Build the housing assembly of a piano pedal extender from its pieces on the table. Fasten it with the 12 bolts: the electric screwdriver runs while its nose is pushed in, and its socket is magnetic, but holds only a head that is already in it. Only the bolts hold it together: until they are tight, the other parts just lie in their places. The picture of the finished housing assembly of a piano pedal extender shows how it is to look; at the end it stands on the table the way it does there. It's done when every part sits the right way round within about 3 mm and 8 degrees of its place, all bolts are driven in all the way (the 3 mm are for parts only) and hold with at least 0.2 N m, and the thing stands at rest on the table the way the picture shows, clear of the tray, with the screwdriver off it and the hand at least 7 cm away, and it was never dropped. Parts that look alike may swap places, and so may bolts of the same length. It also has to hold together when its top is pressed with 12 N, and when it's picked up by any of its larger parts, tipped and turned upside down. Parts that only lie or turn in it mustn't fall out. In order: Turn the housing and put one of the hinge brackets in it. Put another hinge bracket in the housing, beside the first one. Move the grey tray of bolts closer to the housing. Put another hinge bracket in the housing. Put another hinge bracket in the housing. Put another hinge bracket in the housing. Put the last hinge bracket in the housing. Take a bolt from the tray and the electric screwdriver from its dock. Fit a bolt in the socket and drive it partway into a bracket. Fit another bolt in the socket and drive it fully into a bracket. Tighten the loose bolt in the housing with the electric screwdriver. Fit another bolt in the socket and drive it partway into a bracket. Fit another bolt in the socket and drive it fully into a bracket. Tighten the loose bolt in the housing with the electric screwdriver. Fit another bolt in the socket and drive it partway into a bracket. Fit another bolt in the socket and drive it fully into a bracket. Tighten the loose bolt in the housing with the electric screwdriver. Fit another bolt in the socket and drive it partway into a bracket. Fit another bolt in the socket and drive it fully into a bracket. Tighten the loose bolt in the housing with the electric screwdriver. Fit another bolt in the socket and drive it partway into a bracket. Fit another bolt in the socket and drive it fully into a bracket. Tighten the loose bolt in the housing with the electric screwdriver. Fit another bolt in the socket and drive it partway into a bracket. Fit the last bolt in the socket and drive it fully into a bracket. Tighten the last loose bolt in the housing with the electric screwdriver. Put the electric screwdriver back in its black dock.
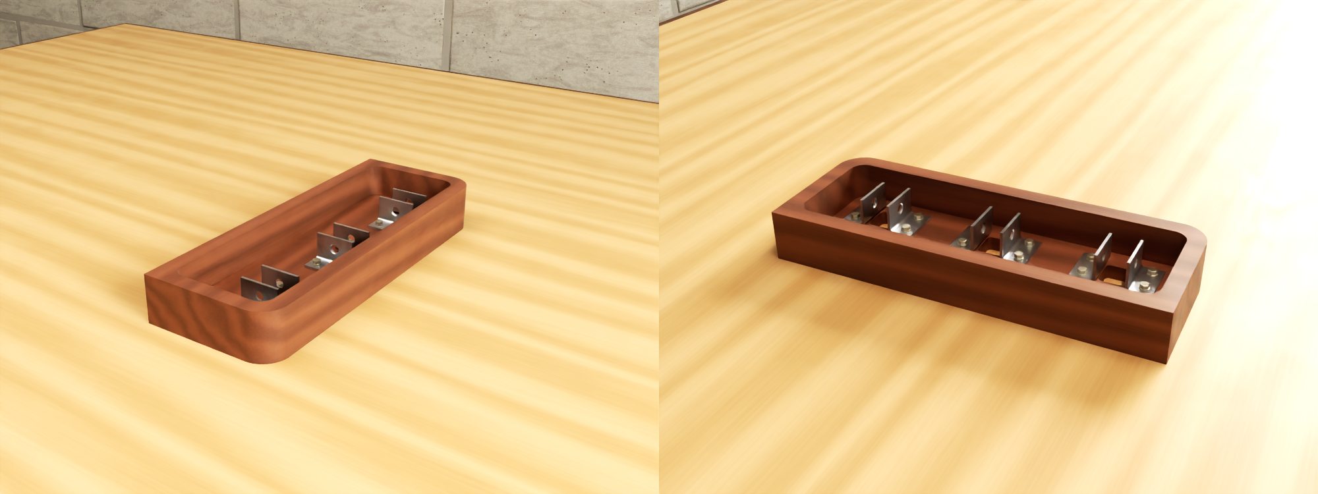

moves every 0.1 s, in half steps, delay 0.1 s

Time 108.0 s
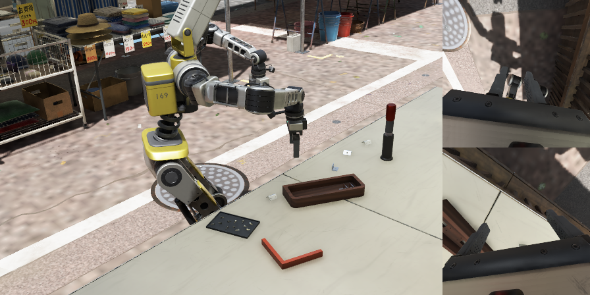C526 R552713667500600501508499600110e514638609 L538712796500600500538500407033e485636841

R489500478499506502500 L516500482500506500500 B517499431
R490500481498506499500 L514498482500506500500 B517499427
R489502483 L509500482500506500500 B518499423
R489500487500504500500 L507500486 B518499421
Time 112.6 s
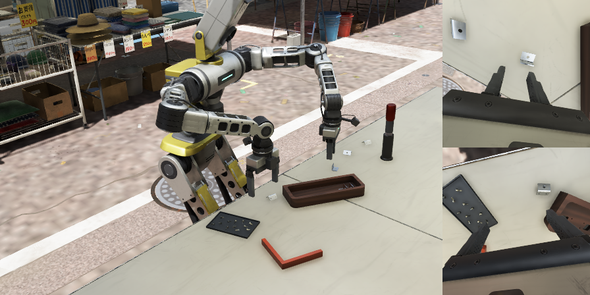C526 R519713606500600500570500571110e452637588 L589724675500600500461500408042e586643744

L501536480
L501534494
L501524498
L500516500
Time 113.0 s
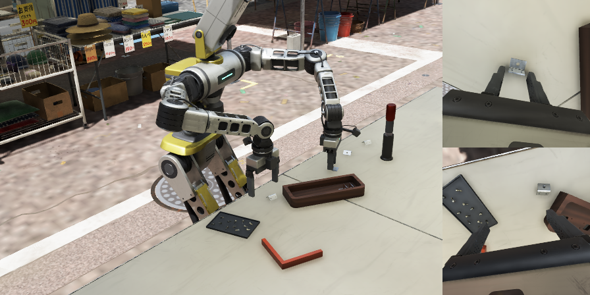C526 R519713606500600500570500571110e453636588 L589732671500600500460500408042e584647737

L500510500
hold
hold
hold
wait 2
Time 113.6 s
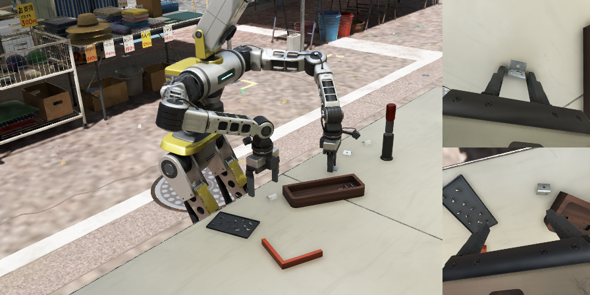C526 R519713606500600500570500571110e453636588 L589733671500600500460500408042e584649737

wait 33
L500500500500502500482
hold
hold
hold
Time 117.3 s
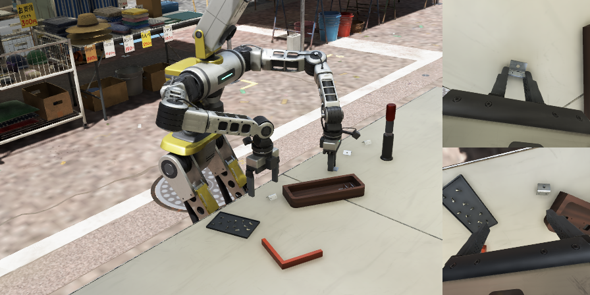C526 R519713606500600500570500571110e453636588 L589733671500600500459500409030e584649737

hold
L500500500500498500494
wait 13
R502498501502502501500 L500498500
R507494508507508499500 L500492500
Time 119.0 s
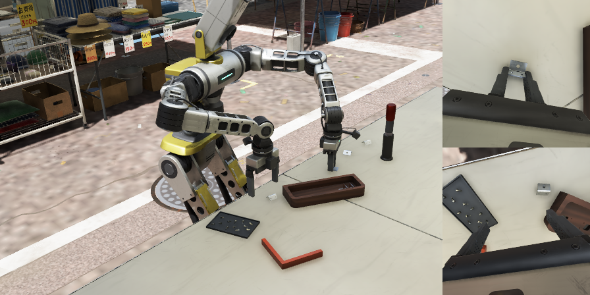C526 R519713606500600500570500571110e453636588 L589733671500600500460500408030e584649737

R514490516513516500460 L498482499500502500500
R525484529522528500460 L495470497497504501500
R539478543533540502460 L490460493495510502500
R549472553545550505472 L474452482487524500500
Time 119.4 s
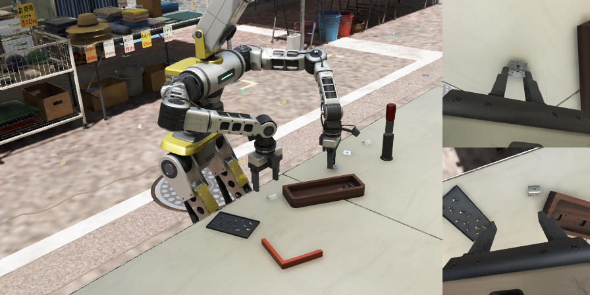C526 R522711610500599511579493561070e454636588 L589730671500600499459499409030e584647738

R555470558551556511500 L455450470478540500500
R556472561552558516500 L436452458468554497500
R554476560553554519500e534516504 L422458450459564492500
R547482552548546521500 L416462445456568486500
